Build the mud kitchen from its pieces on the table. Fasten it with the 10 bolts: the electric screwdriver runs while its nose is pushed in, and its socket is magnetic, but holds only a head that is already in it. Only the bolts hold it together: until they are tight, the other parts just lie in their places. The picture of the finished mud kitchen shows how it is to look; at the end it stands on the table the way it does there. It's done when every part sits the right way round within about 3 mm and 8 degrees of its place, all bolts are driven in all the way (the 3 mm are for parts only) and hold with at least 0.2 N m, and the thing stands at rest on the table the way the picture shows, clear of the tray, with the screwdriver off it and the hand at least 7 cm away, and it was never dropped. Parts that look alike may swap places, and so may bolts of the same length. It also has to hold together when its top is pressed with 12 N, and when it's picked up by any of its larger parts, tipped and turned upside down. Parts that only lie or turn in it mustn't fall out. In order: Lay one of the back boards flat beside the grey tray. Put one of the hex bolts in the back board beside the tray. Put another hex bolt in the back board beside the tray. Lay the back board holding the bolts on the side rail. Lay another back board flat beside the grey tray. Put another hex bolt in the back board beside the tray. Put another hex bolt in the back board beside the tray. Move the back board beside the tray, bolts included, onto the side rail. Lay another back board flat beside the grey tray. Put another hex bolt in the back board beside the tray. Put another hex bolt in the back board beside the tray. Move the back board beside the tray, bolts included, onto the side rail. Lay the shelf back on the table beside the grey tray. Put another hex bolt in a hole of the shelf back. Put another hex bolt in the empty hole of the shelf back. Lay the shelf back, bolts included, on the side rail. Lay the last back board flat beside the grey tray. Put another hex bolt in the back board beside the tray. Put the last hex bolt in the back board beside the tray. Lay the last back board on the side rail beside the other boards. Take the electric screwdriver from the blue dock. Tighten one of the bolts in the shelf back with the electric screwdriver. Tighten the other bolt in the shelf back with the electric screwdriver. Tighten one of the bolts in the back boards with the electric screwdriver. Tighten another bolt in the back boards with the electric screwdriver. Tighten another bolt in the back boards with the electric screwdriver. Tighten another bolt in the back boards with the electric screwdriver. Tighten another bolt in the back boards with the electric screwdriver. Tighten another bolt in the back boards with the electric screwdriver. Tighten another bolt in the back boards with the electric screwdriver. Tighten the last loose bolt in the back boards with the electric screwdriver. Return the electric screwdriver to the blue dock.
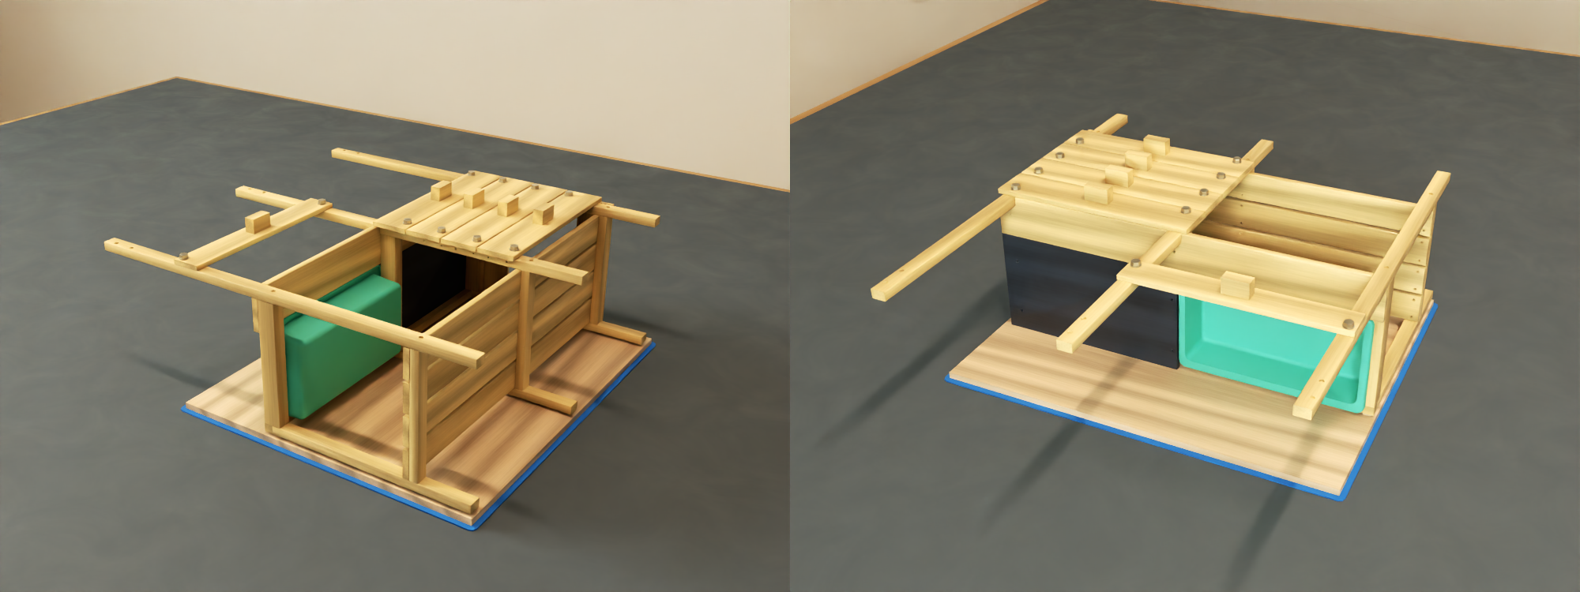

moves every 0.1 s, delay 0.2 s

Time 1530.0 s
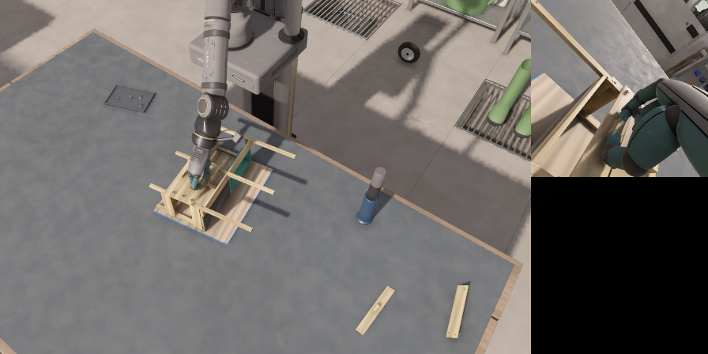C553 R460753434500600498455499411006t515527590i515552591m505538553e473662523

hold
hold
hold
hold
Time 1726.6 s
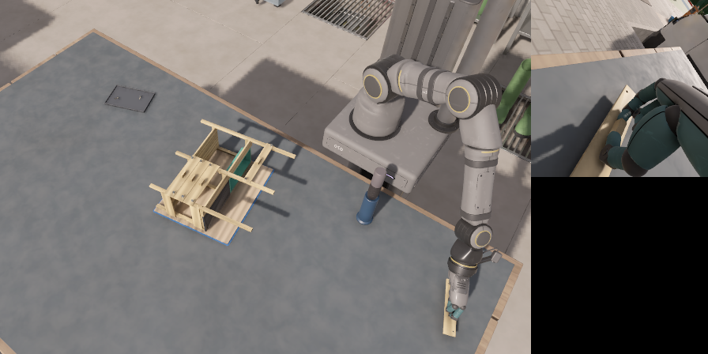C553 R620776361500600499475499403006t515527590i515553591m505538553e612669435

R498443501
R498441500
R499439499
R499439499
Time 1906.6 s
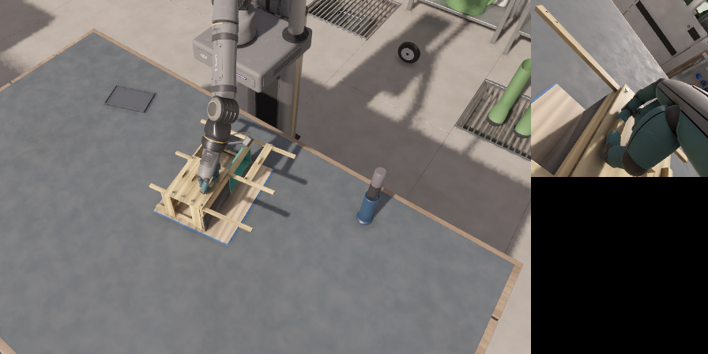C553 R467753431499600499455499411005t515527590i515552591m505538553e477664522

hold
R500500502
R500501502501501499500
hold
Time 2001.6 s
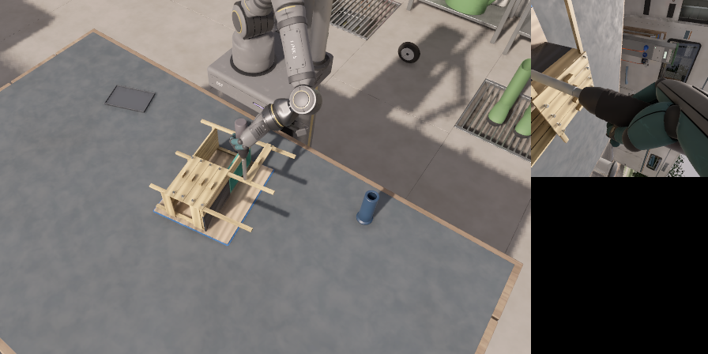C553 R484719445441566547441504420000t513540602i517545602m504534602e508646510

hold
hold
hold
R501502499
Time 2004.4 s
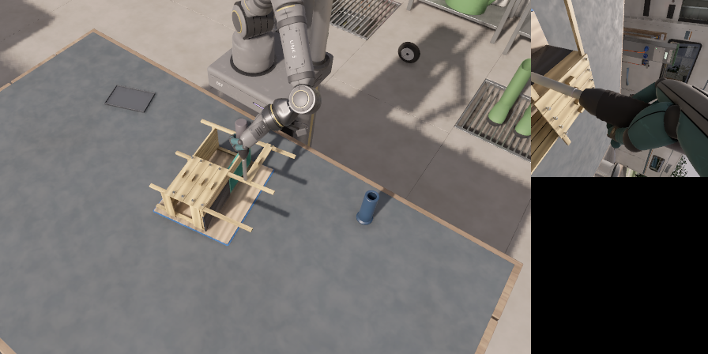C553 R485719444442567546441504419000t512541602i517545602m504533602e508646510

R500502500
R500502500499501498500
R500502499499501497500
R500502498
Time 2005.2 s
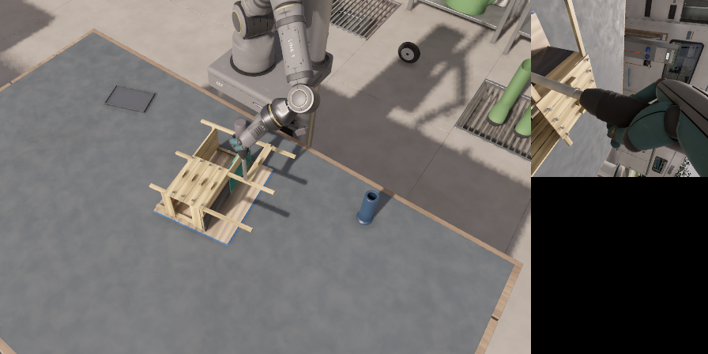C553 R484720444443568546441505419000t512541602i517545602m504533602e508646510

Ri499482489
hold
R500501498499500500500t506522487i499484491m500501501
R500501498501500502500t506520490i499486493m500502502
R501500498503500505500t506518491i499487493m500503502
R501500499505500506500t505517492i499488494m500504503
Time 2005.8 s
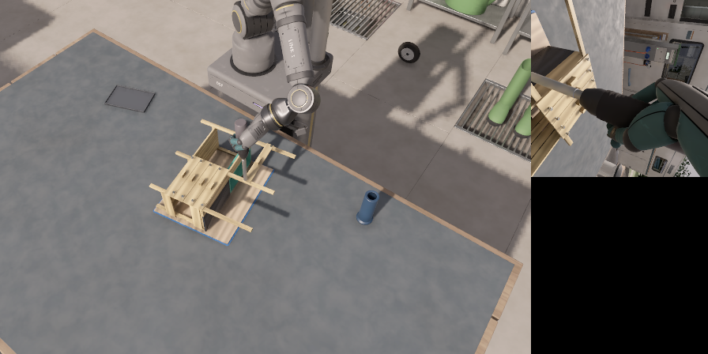C553 R485720445443568546441505419000t512541602i518544602m504533602e508646510

R500500499505500506500
R500501500505500506500t505516492m500504502
R500501500504500505500t504515493i497489495
Rm500502501
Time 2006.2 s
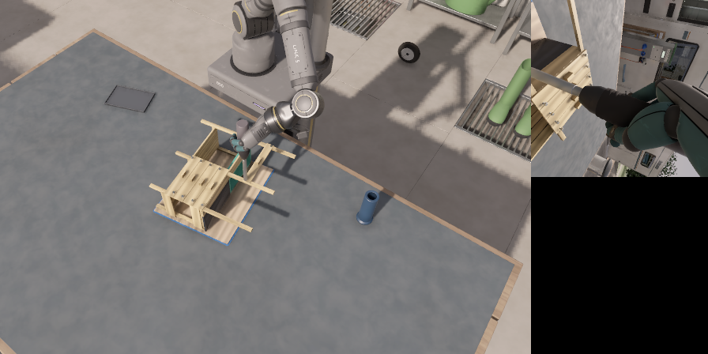C553 R485719444438561549440504420000t513541602i519545602m504535604e510648508

Ri498489495
R498502501501500501500i501490495
Rt505515493
Ri499489495
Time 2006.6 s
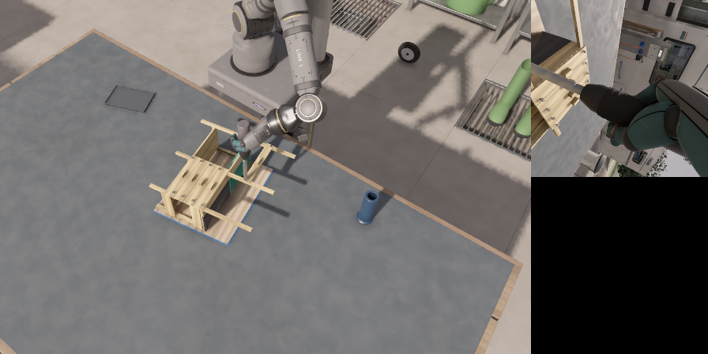C553 R485718444435557551440504420000t513540603i516546602m504536604e511649507

R499496500
R498485500
R498481500
R498485501i501489495
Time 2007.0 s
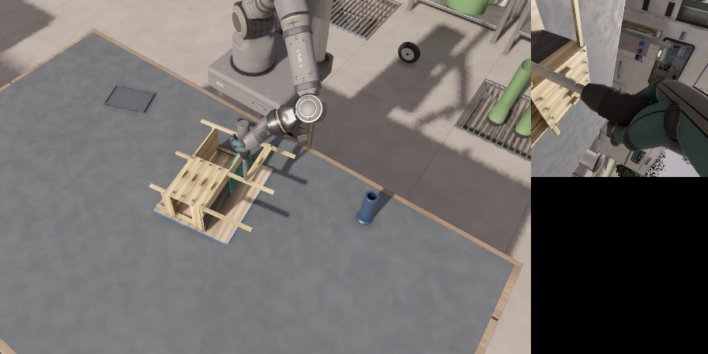C553 R485718444435556551440504420000t513540602i516546603m504536604e511649507

Rt504514493
hold
hold
hold
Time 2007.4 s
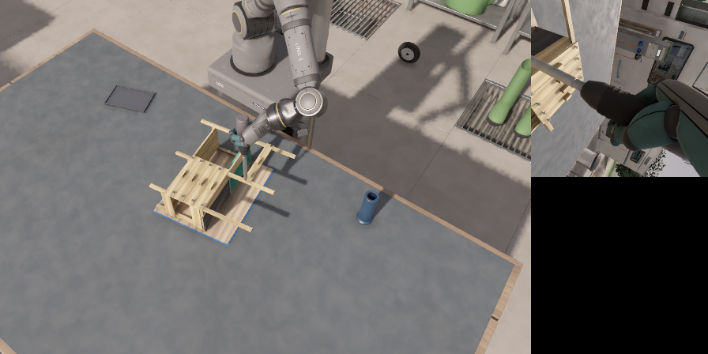C553 R485713444435556551440504420000t513540603i517547603m504536604e510648508

hold
R499499500
hold
hold
Rt503513494
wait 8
R498498500
R497495501m500501500
R489494504501500500500
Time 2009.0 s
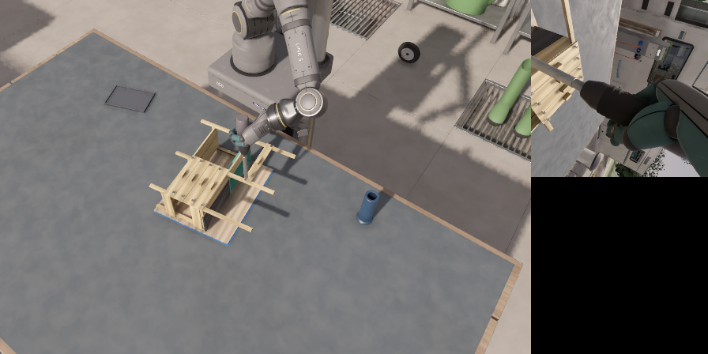C553 R485714444435556551440504420000t513540603i517547603m504536604e510648508

R480494510502500500500
R468497514503500501500
R461498517503500501500
R462501515
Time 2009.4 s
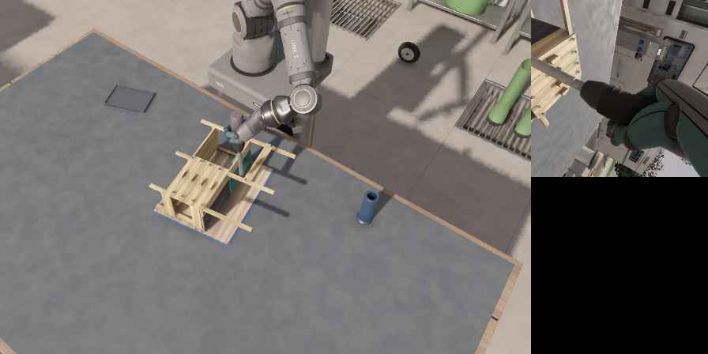C553 R480712446435555552440505420000t513540603i517547603m504536603e509646510

R470504512502500500500
R482505507
R492503503
R498501501m500501501
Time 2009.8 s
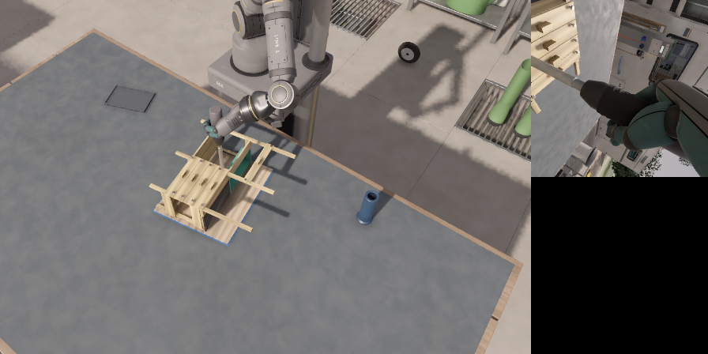C553 R468712451434552554440507420000t513540603i517547603m504536603e504643513

Rt502513494
R499500501
hold
Ri500489495
hold
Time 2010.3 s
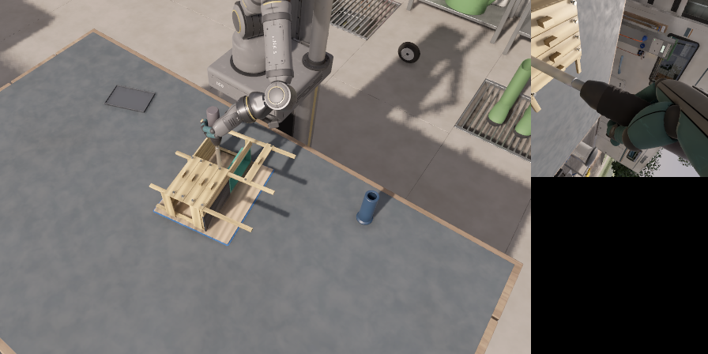C553 R467714451434552554440507420000t513540603i517547603m504536604e504643513

hold
hold
Ri499489495
hold
hold
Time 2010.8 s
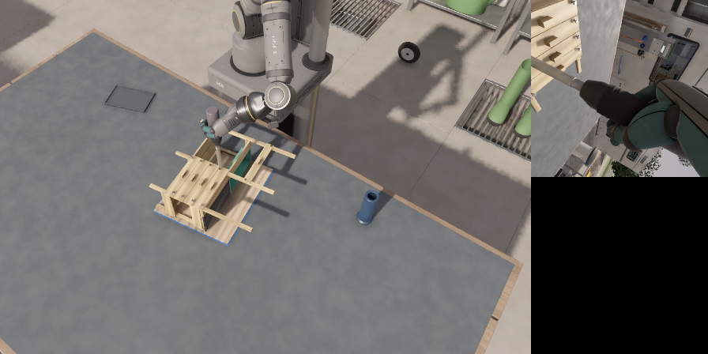C553 R467714451434552554440507420000t513541602i518546603m504536604e504643513

hold
hold
R499499500
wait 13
R499501501
R499503502
R500504502
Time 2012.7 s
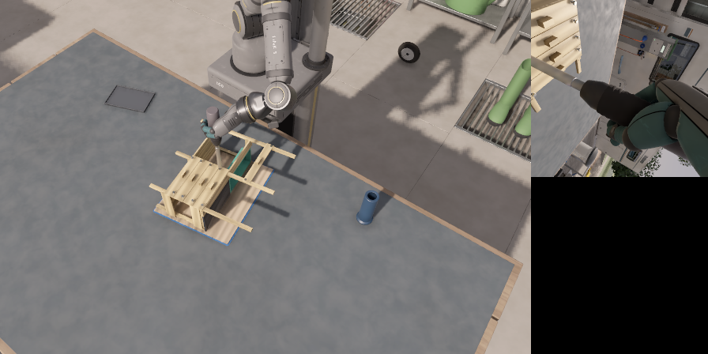C553 R467714451434552554440507420000t513541603i517546603m504536604e504643513

R500503501
R500503500
R499502500m499500500
R499502500
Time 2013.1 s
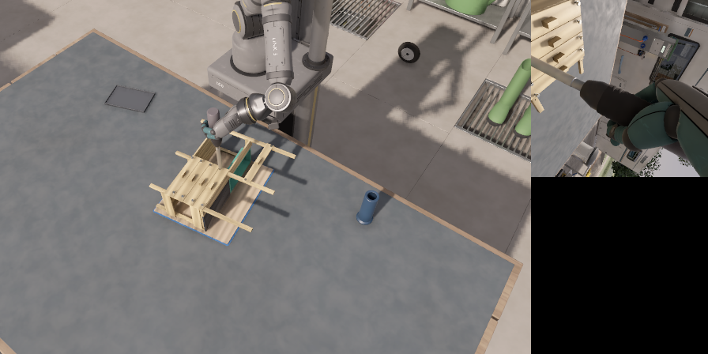C553 R467715452434552554440507420000t513541603i517546603m504536604e504644512

R499502500
R500502500m501499500
hold
R500502501
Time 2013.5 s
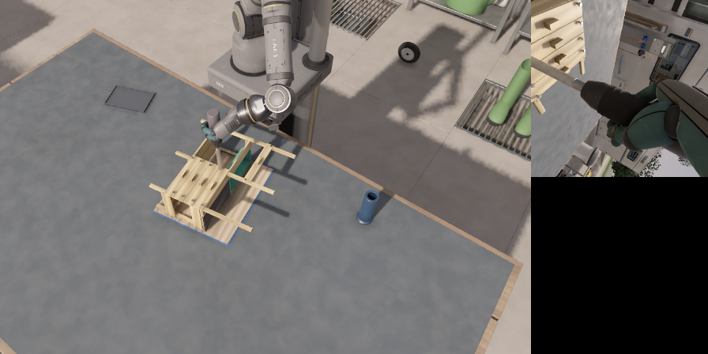C553 R467716452434552554440507420000t512541602i517546603m503536603e504644512

R499503501m500501500
hold
R499503500
R499503500
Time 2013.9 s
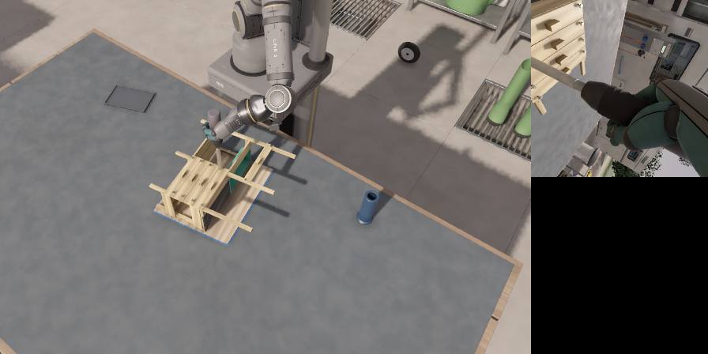C553 R467716452434552554440507420000t513540603i517546603m504536604e504644512

R499504501m500499500
hold
hold
R498502500
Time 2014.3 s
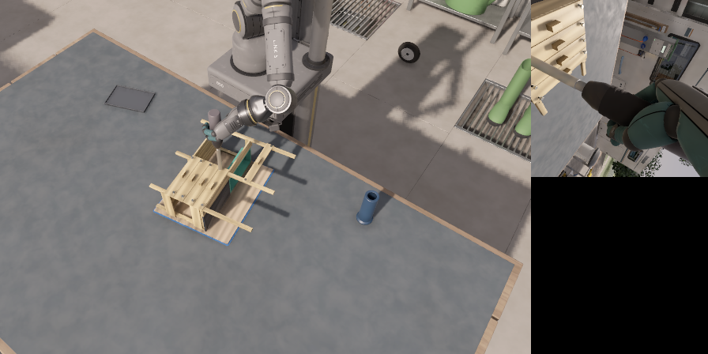C553 R467717452434552554440507420000t513540603i517546603m504536604e504644512

hold
hold
Rt503515493i500488494
R499502500500500499500t504524486i500482490m500496497
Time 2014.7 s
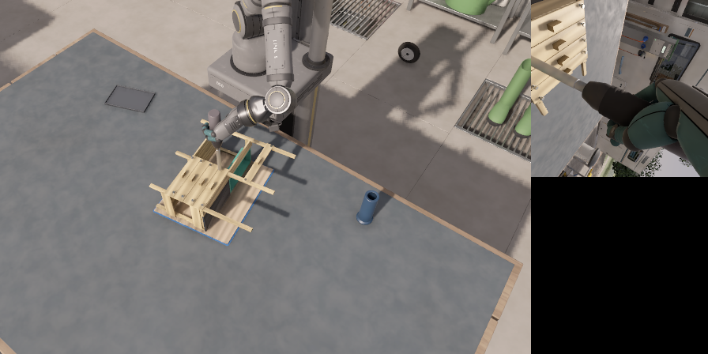C553 R467717452434552554440507420000t513540603i517546603m504536604e504644512

R499502500499500498500t504525485i499481490m500495497
R499502500498500497500
R499501500498500497500m499497498
R499501500498500497500
R499502500498500497500t504525485m500497498
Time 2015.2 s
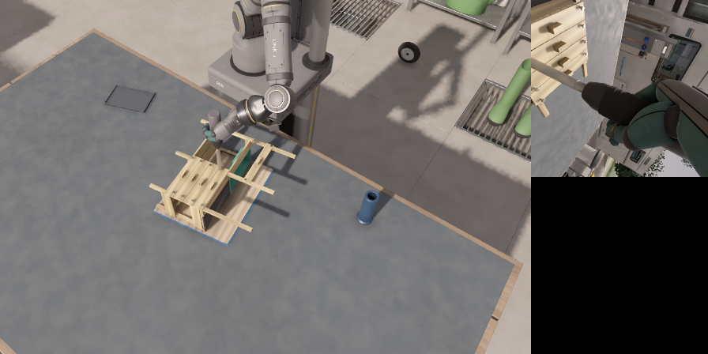C553 R467718452435554553440507420000t514540603i518546602m505535604e504644512

R499502500497500496500m501496498
R499502500497500496500
R499502499497500496500m500497498
R500502499497499496500m501497498
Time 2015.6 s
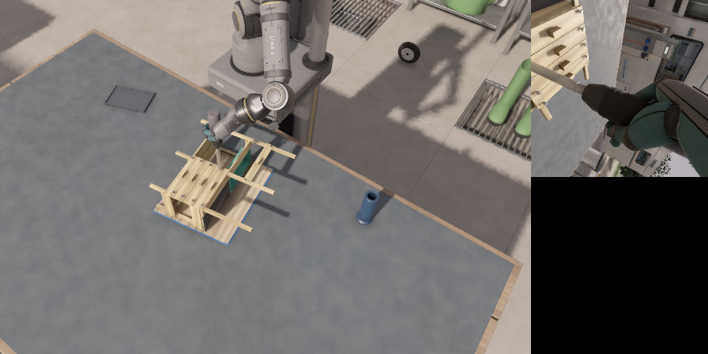C553 R467718452437558552440507420000t513541602i518545602m504535603e503643513

R500502499497499496500
R500502499497500496500i499482490
R500503499
R501503499498500498500t507524486
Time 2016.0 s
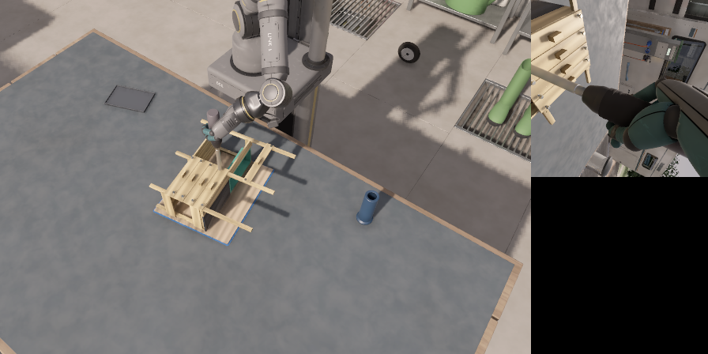C553 R467718452439562550441508420000t512542602i518545602m504534602e502642515

Rt507525485m500498499
Rm500499500
hold
Rm500501502
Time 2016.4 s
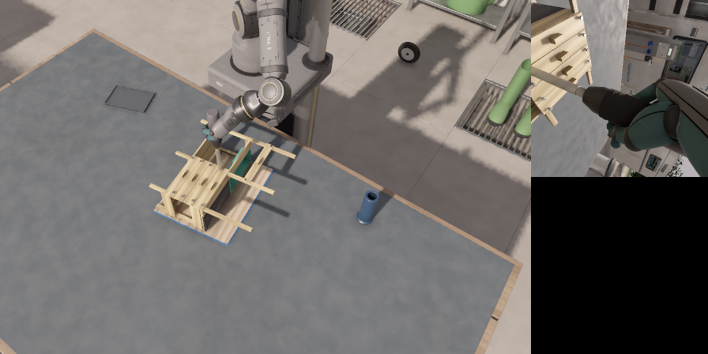C553 R467719452441564549441508420000t512541602i517545602m504533602e502642515

Rm500501501
R500502498
hold
R500503499m500502501
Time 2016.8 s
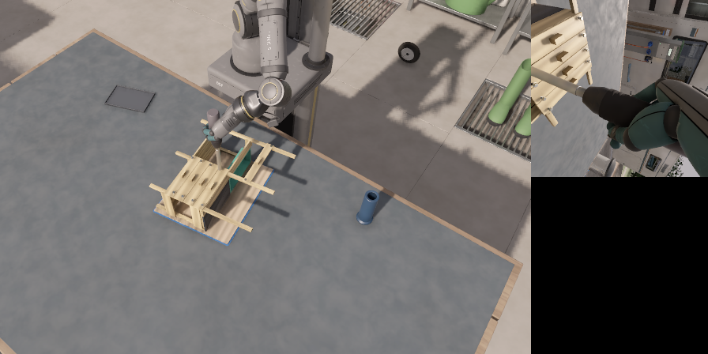C553 R467719452441564549441508419000t512541602i517544602m504532602e502642515

Ri500482489
Rt508526484m500502502
hold
R500501499
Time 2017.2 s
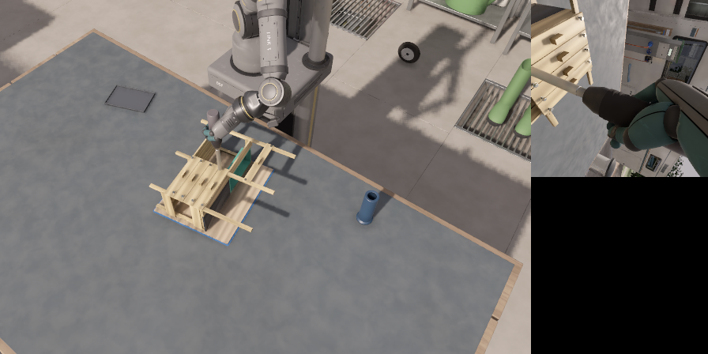C553 R467719452441564549441508419000t512541602i517544602m504532601e502642515

hold
Rm500503502
hold
hold
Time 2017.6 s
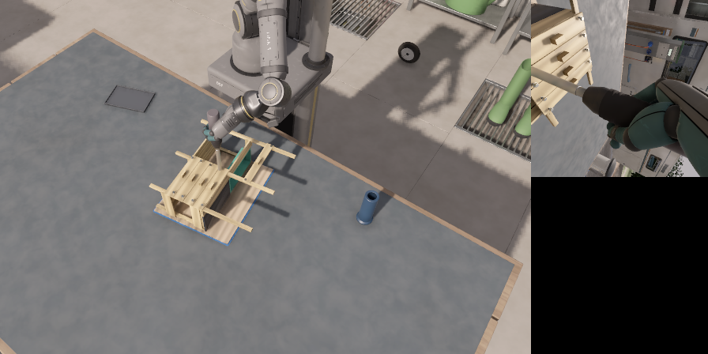C553 R467719452441564549441508419000t512541602i517544602m504532601e502642515

hold
hold
Rm500503503
R500501498
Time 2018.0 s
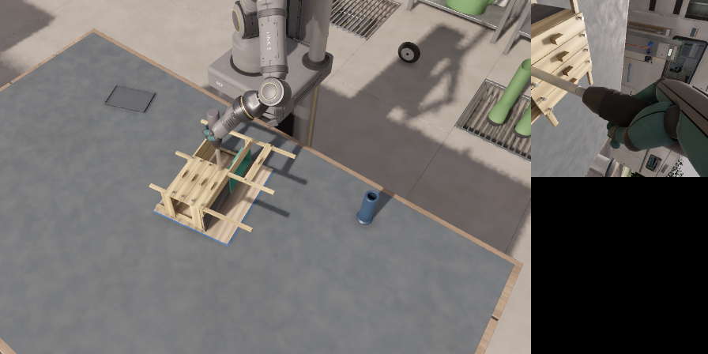C553 R467719452441564549441508419000t512541602i517544602m504532601e502642515

R500501498498500498500
Rt509527483m500504503
R500502499
hold
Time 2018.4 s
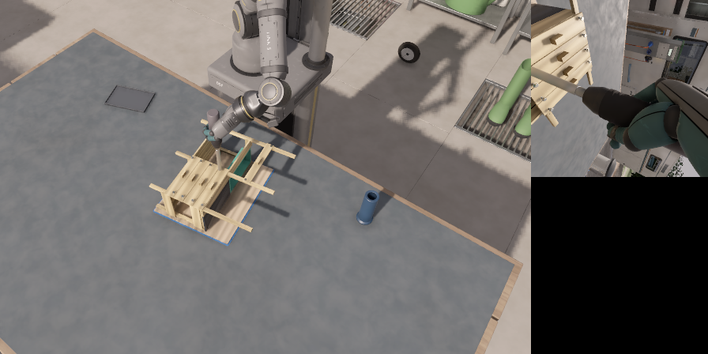C553 R467719452441564549441508419000t512541602i517544602m504532602e502642515

R500502498
R499502498498500498500
hold
hold
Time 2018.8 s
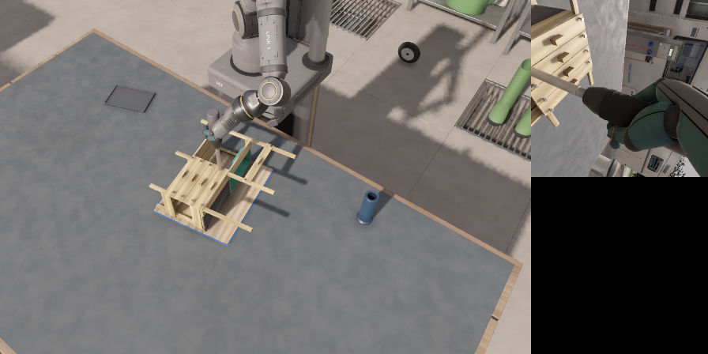C553 R467719452441565549441508419000t512541602i517544602m504532602e502642515

R500502499m499505503
hold
R500502498498500498500
hold
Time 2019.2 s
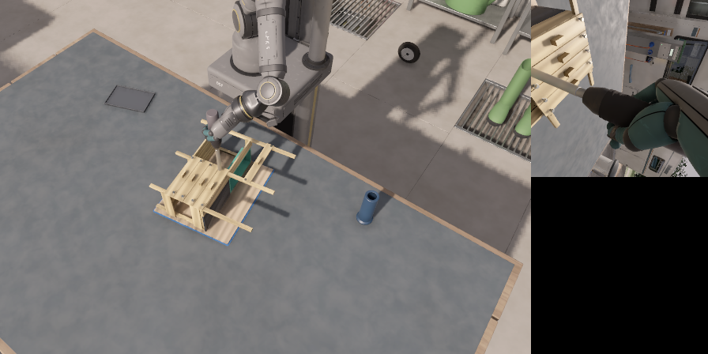C553 R467719452442565549441508420000t512541602i517544602m504532602e502642515

R501502498
R501502498t510527482
Rm499506504
R500502498498500498500
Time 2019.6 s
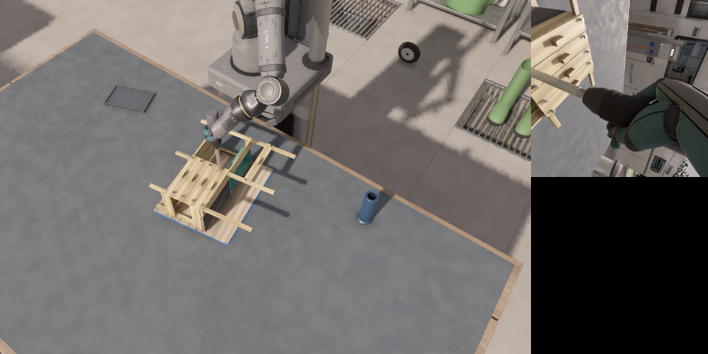C553 R467720452443566549441508420000t511541602i517544601m504532601e501642515

hold
hold
hold
hold
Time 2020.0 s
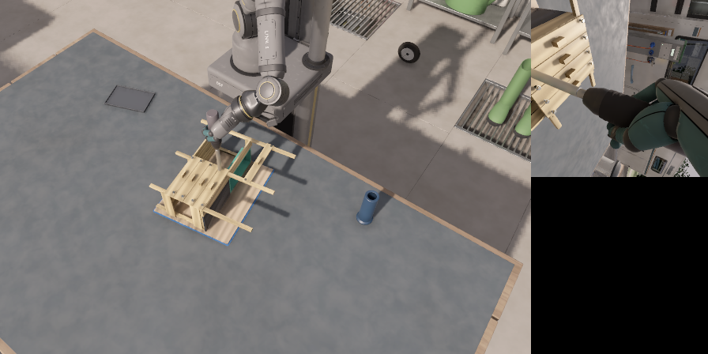C553 R467720452443566548441508420000t511541602i517544601m504532601e501641516

hold
Rt511528482m499507505
hold
hold
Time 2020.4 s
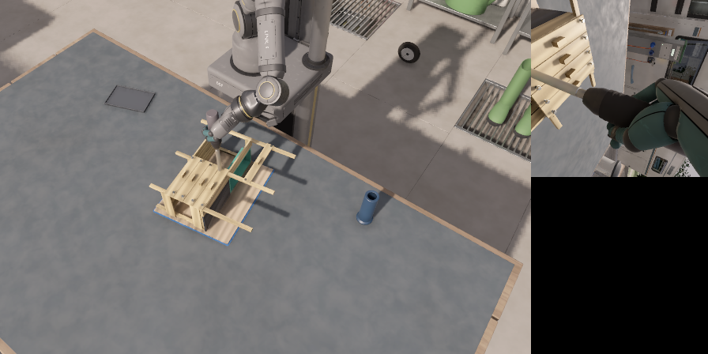C553 R467720452443567548441508420000t511541602i517544601m504532601e501641516

hold
R501501499498500499500
hold
R501501499498500498500
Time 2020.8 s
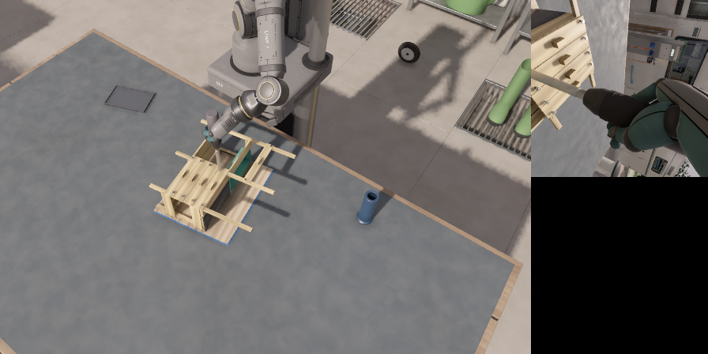C553 R467720452443567548441508419000t512541602i517544602m504532602e501641516

hold
hold
R500502498m499508505
hold
